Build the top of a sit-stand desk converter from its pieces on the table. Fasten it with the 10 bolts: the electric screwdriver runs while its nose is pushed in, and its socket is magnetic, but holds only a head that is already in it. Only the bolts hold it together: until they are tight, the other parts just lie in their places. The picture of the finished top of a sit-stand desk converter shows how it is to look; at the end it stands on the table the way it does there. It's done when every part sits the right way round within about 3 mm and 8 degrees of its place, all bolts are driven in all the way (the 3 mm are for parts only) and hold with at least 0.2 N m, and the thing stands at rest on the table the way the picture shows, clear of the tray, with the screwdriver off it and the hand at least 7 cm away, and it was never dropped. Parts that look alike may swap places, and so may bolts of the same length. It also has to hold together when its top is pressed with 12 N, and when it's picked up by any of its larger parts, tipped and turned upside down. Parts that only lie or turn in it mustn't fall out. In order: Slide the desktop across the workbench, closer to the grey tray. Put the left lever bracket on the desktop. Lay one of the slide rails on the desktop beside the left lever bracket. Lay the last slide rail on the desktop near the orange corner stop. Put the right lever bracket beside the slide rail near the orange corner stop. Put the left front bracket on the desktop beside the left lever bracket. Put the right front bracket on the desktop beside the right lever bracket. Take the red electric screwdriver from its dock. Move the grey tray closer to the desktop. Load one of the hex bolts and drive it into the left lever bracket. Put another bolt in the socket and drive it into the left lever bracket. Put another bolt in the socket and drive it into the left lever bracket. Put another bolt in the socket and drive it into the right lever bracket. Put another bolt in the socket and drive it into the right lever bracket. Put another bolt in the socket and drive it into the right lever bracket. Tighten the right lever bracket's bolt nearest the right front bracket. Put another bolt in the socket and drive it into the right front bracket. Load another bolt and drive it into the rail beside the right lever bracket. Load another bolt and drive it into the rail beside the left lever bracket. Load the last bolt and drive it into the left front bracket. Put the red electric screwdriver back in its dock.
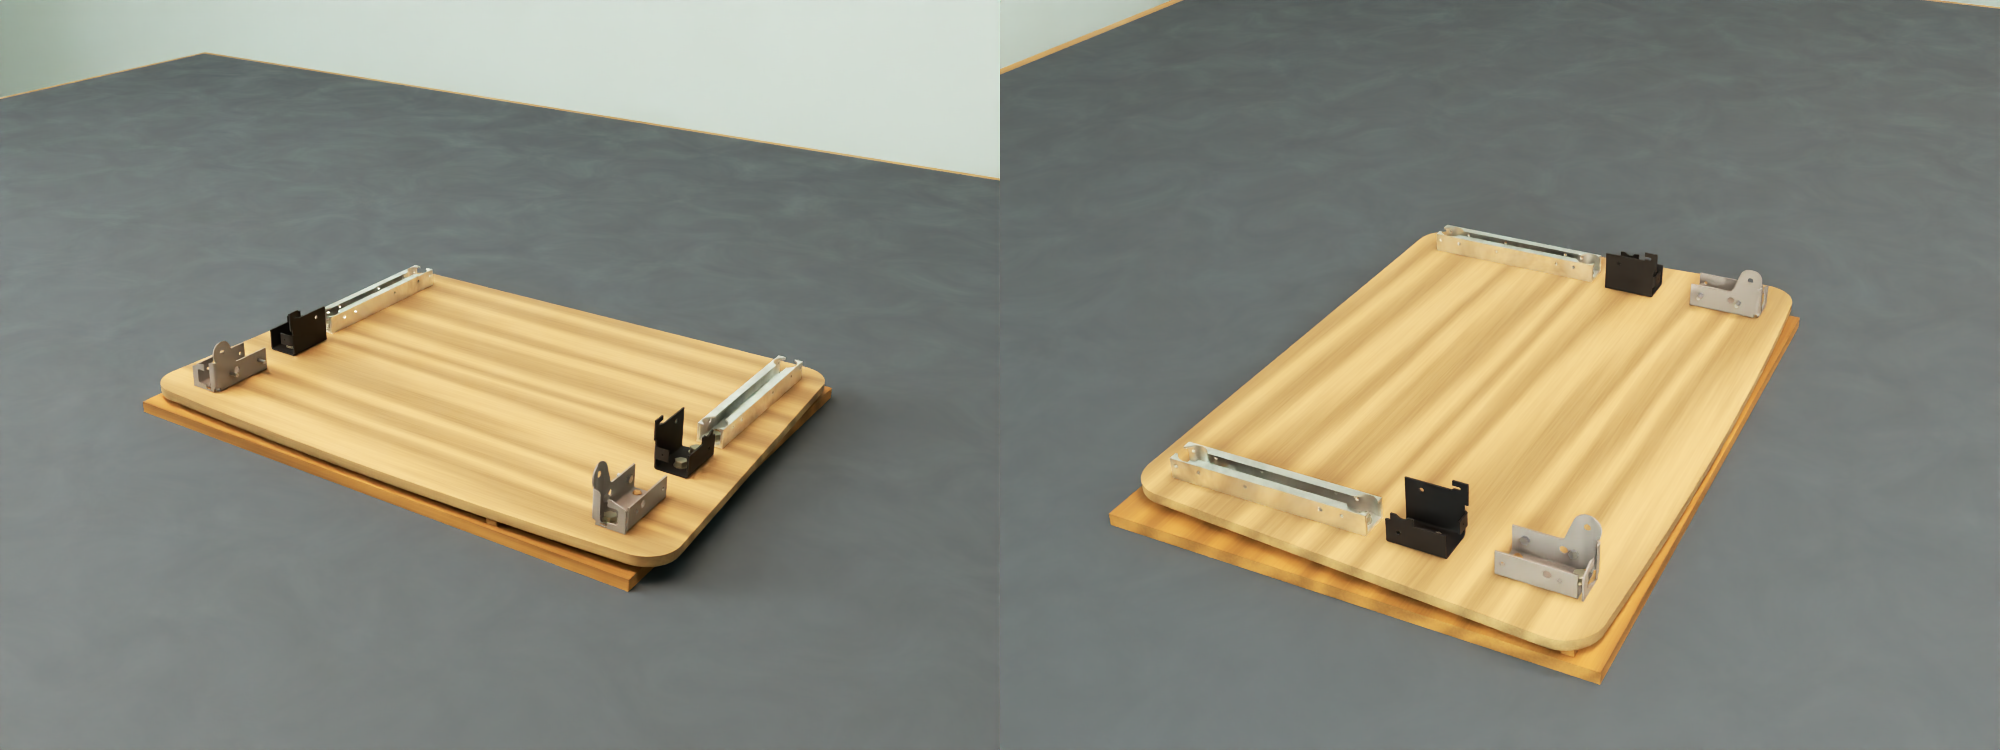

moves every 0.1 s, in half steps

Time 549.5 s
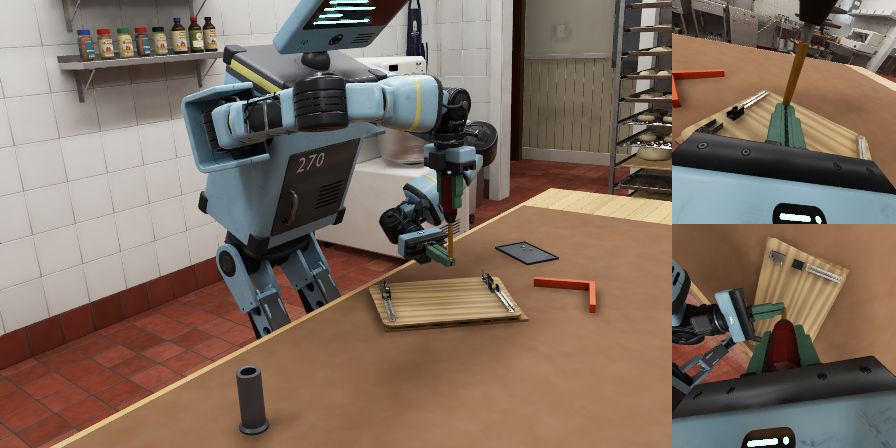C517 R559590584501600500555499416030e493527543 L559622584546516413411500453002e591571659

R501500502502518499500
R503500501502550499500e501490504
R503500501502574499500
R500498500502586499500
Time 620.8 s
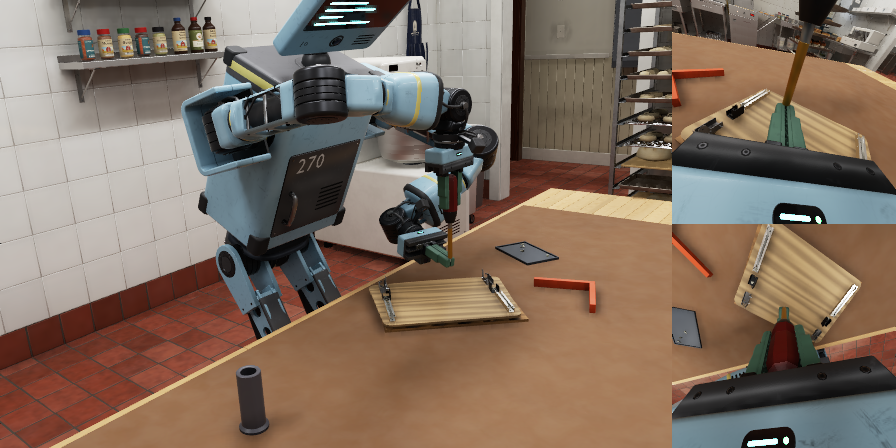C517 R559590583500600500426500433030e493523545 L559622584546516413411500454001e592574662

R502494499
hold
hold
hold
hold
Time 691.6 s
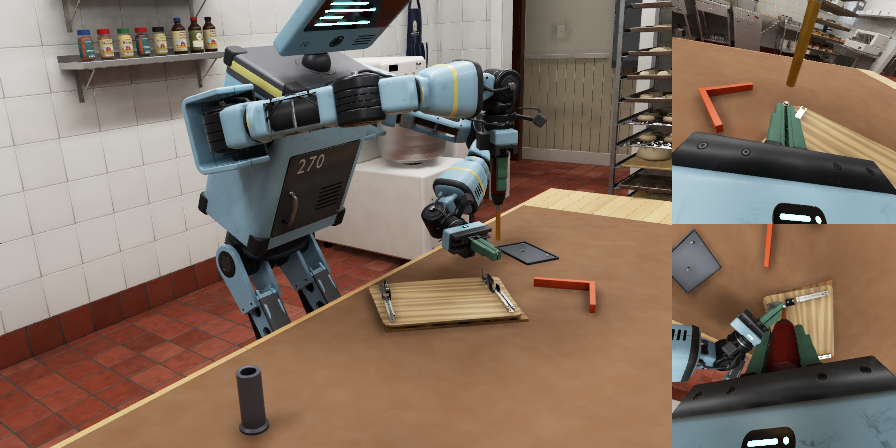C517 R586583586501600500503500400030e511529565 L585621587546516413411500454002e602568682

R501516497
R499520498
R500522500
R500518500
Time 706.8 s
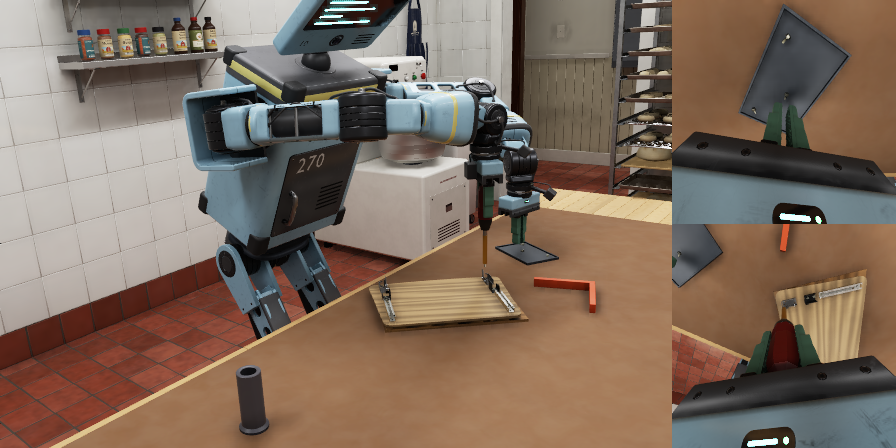C517 R582601599500600500504500400030e513537565 L618637654500600500417500444008e604548721

hold
hold
hold
hold
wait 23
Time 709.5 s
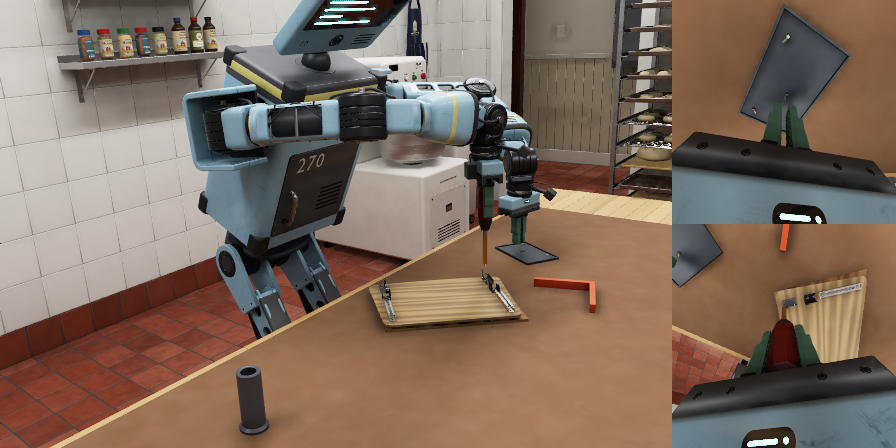C517 R582601599500600500504500400030e513537565 L618637654500600500417500444008e604548721

hold
hold
hold
hold
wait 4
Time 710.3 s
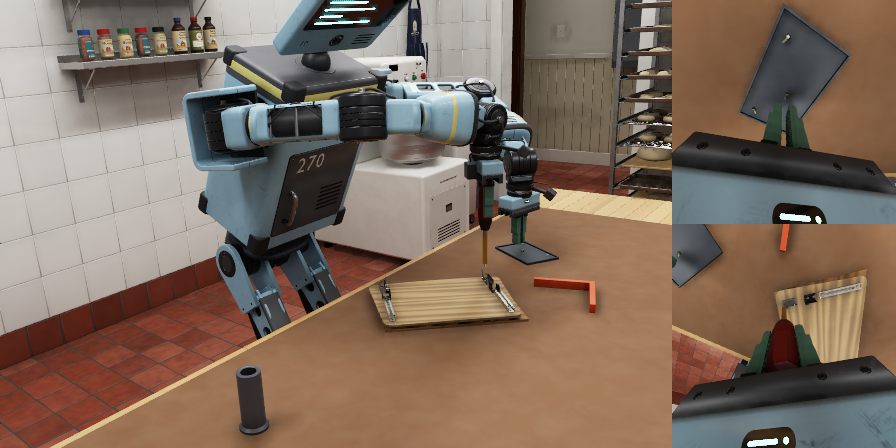C517 R582601599500600500504500400030e513537565 L618637654500600500417500444008e604548721

hold
hold
hold
hold
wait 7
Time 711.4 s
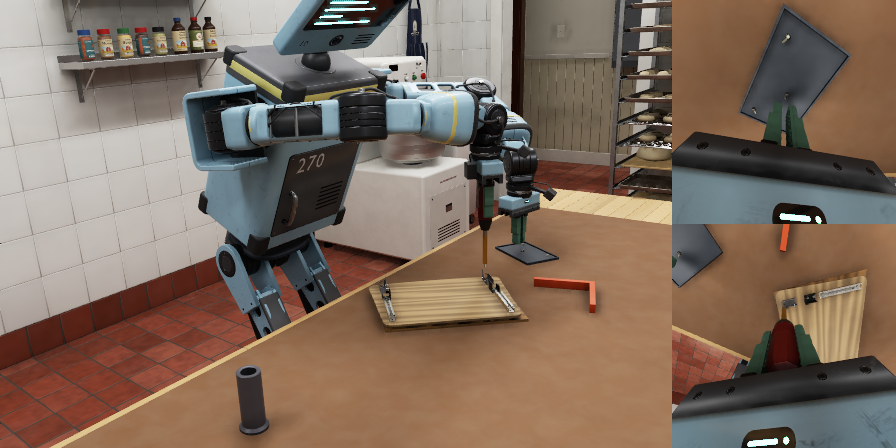C517 R582601599500600500504500400030e513537565 L618637654500600500417500444008e604548721

hold
hold
hold
hold
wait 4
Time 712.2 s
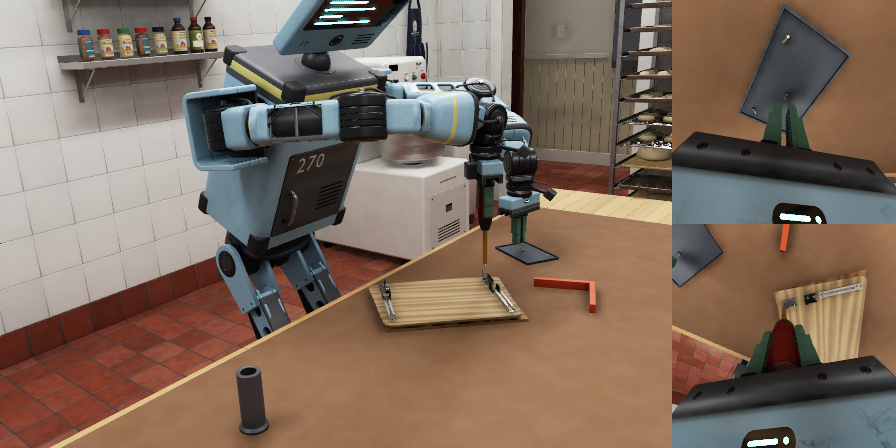C517 R582601599500600500504500400030e513537565 L618637654500600500417500444008e604548721

hold
hold
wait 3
R500500500 L500502500500502500500
R501506497 L502506499500508500500
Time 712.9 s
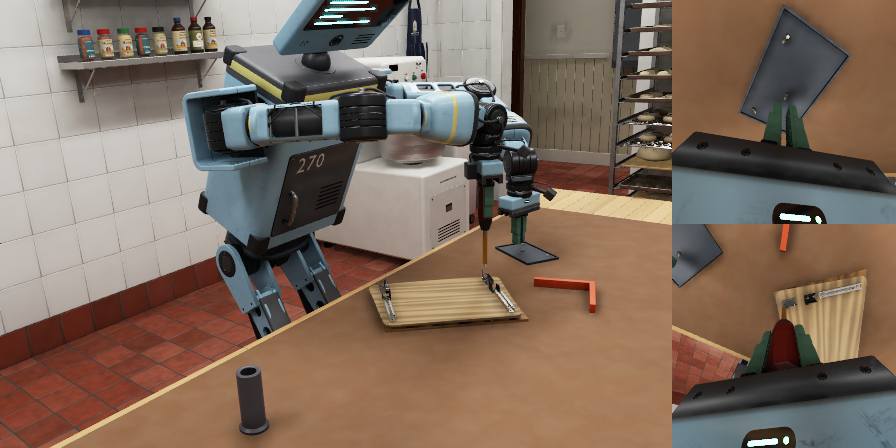C517 R582601599500600500504500400030e513537565 L618638654500600500417500444008e604548721

R503510497 L502510499500512500500
R504510499 L502512499500512500500
R503508501 L502510499500510500500
R503508501 L500510500500510500500
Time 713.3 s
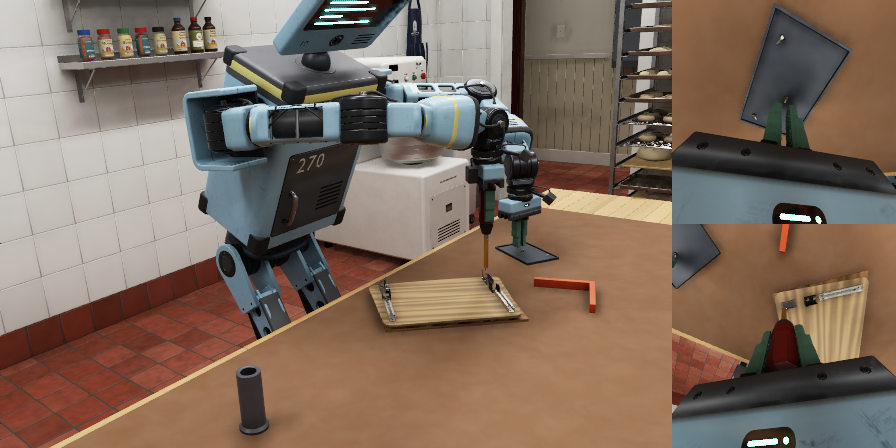C517 R583603599500600500504500400030e513539566 L618640654500600500413500451008e605549720

R502506499 L500508500
R500508500 L500508500500502500500
R500510500 L500510500
R500510500 L500510500
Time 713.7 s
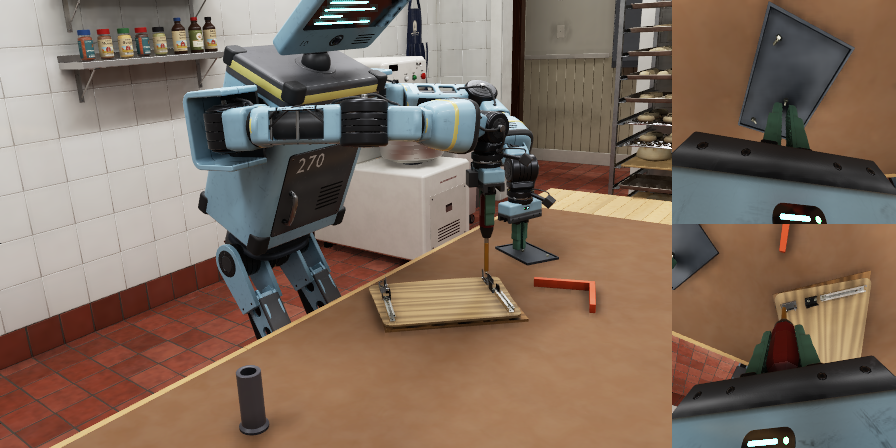C517 R583605599500600500504500400030e513540566 L618642653500600500411500454008e605550720

R500508500 L501508502
R498508501
R496506501 L500500500
R497504503
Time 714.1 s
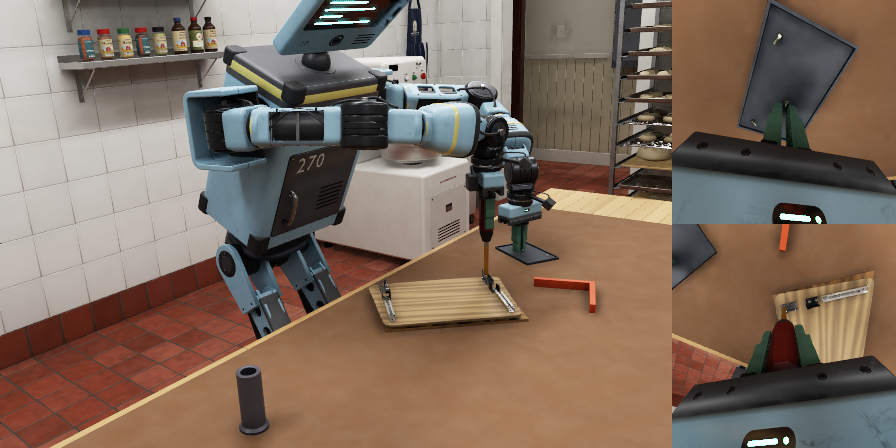C517 R583608599500600500504500400030e513541566 L618643654500600500411500454008e605550719

R499506503
R500508500
R499510498
R500500500
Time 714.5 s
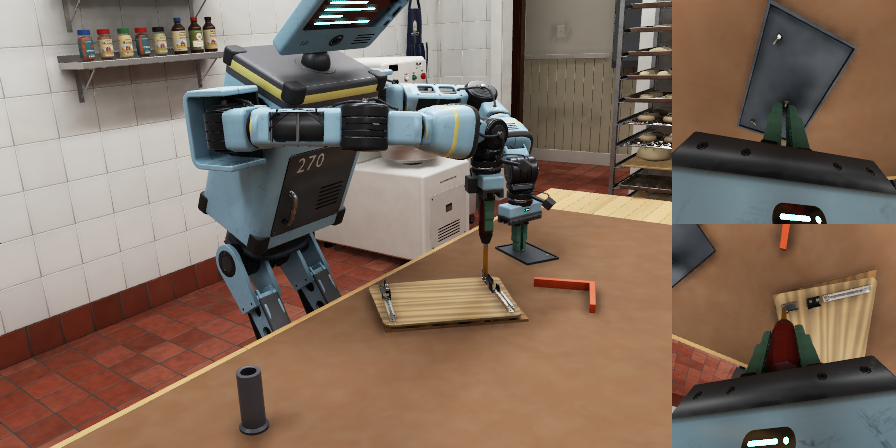C517 R582609599500600501504501400030e513542566 L618643654500600500411500454008e605550719

R500496500
hold
hold
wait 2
L500500500500500500503
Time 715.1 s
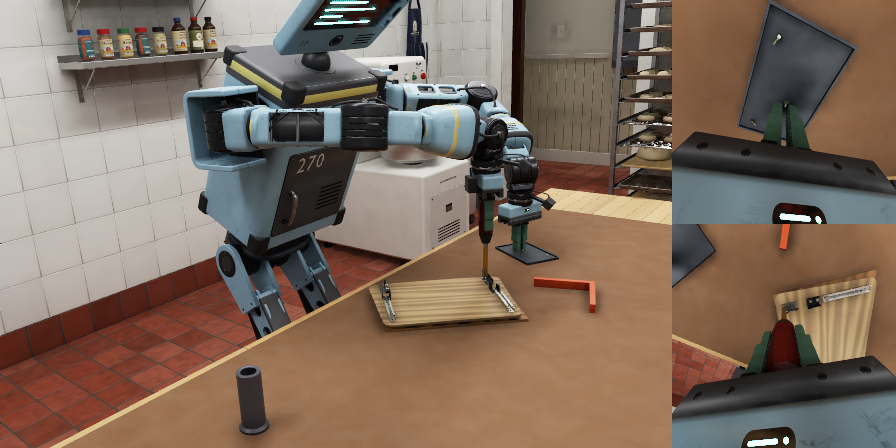C517 R582609599500600500504500400030e513542566 L618643654500600500411500454008e605550719

L500500500500500500503
L500500500500500500496
hold
hold
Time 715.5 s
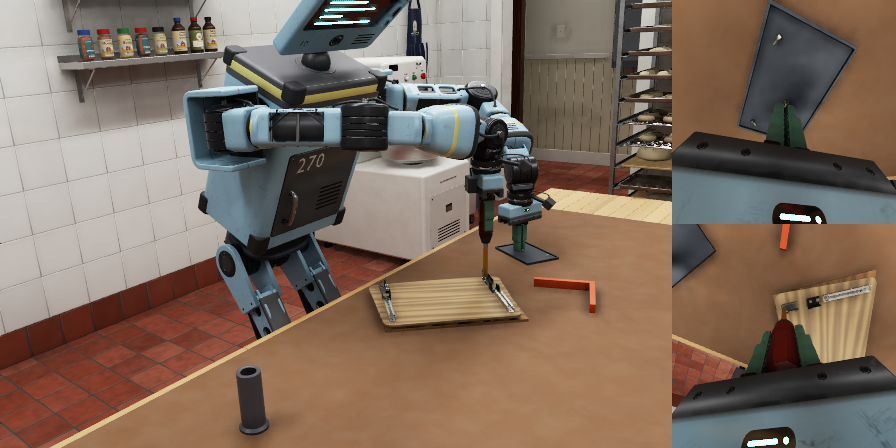C517 R582609599500600500504500400030e513542566 L618643654500600500411500454003e605550719

hold
L501502497
L502502495
L503502492
hold
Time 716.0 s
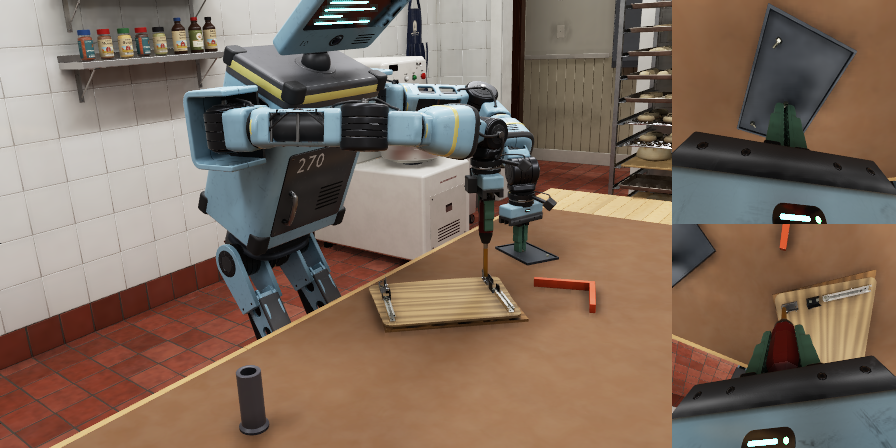C517 R582609599500600500504500400030e513542566 L618643653500600500411500454003e605551718

L502504499500500500495
hold
L500504500
hold
